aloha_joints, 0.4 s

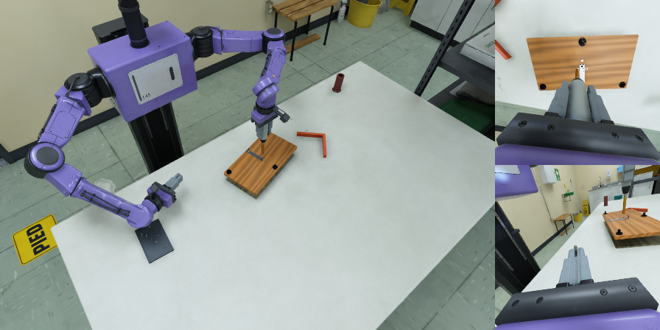R joints 87 51 49 92 29 -82 70, 393 -118 100, -36 92 -13, 93 36 0, 3. L joints 90 58 94 109 -52 -114 -89, 484 234 199, 1 1 -100, 3 -100 -1, 32. Torso joints 730. Base. Camera 1097 -345 1088, -47 38 -79, 63 78 0
[1.563, 1.005, 1.642, 1.901, -0.904, -1.997, -1.555, 0.34, 1.520, 0.883, 0.862, 1.600, 0.504, -1.423, 1.228, 0.03, 0.730, 0.000, 0.000, 0.000]

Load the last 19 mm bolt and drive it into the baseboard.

[1.595, 1.004, 1.621, 1.899, -0.886, -2.000, -1.554, 0.00, 1.411, 1.071, 0.928, 1.815, 0.644, -1.091, 0.912, 0.06, 0.725, 0.000, 0.000, 0.000]
